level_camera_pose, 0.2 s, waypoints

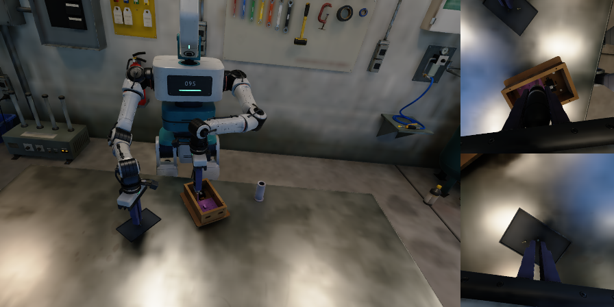R -297 823 702, 0 100 0, -20 0 -98, 10. L -69 705 806, 0 100 0, -21 0 98, 34. Base. Camera 855, 5 56 83, 100 -9 0
R426706426500600500480500402010 L483676451500600500479500598034 B500500500

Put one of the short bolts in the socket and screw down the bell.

R426706425500600500473500404010 L483678451500600500478500598024
